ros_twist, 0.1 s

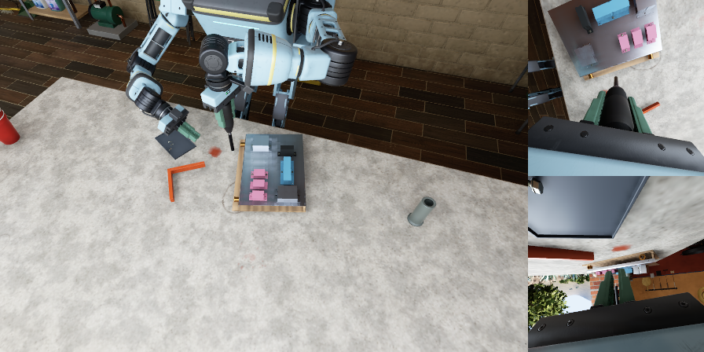R 472 -63 67, 14 87 -48, -99 11 -9, 10. L 514 108 242, -1 1 -100, 97 -23 -1, 37. Base. Camera 1094 458 857, -55 -23 -81, -34 94 -3

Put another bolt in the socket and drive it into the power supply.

right_twist: {linear: {x: 0.023, y: -0.110, z: -0.036}, angular: {x: -1.16, y: -0.04, z: 0.15}}
right_gripper: {position: 0.010}
left_twist: {linear: {x: 0.090, y: 0.185, z: -0.020}, angular: {x: 0.00, y: 0.00, z: 0.00}}
left_gripper: {position: 0.027}
cmd_vel: {linear: {x: 0.000, y: 0.000}, angular: {z: 0.00}}
